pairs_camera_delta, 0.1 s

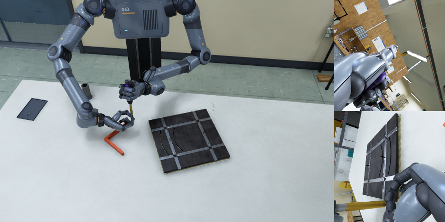R -165 21 1352, 77 -51 39, 55 83 -1, 0, tips 17 40 107, 24 50 109, 6 44 68, -13 41 60. L -221 -111 1221, -96 -19 -22, -8 -55 83, 0, tips 69 -94 79, 25 -46 84, 6 -35 71, -13 -37 71. Base. Camera 1087, 0 -69 -73

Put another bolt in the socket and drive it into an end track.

R: position x=+0 y=-1 z=+0 thumb thumb_x=+1 thumb_y=+3 thumb_z=-1 index index_x=+0 index_y=-4 index_z=-2 middle middle_x=+0 middle_y=+0 middle_z=+0 ring ring_x=+0 ring_y=+0 ring_z=+0 | L: position x=+0 y=+1 z=-1 rotation rx=+0.0 ry=+0.1 rz=-0.1 thumb thumb_x=-2 thumb_y=-1 thumb_z=+0 index index_x=+0 index_y=+1 index_z=-2 middle middle_x=+0 middle_y=-2 middle_z=-4 ring ring_x=+0 ring_y=-1 ring_z=-3 | base forward=+0 left=+0 turn_left=+0.0
